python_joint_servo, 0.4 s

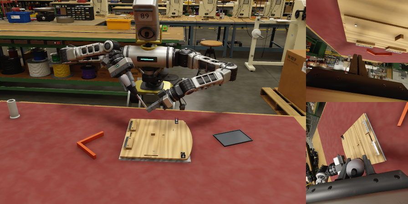R joints 101 37 -78 110 -94 68 -90, 473 -22 215, 43 49 -76, -8 -82 -57, 33. L joints 86 51 -89 100 -51 48 -56, 465 67 103, 5 -82 -58, 100 5 3, 2. Torso joints 254. Base. Camera 1506 226 628, -90 -12 -42, -14 99 0
right.servo_j([1.758, 0.650, -1.357, 1.913, -1.637, 1.190, -1.578])
right.gripper.move(0.033)
left.servo_j([1.506, 0.895, -1.562, 1.754, -0.891, 0.835, -0.984])
left.gripper.move(0.002)
torso.move(0.254)
base.move(0.000, 0.000, 0.000)

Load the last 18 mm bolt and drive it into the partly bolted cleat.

right.servo_j([1.758, 0.652, -1.357, 1.916, -1.635, 1.189, -1.578])
right.gripper.move(0.023)
left.servo_j([1.507, 0.891, -1.564, 1.759, -0.897, 0.826, -0.975])
left.gripper.move(0.000)
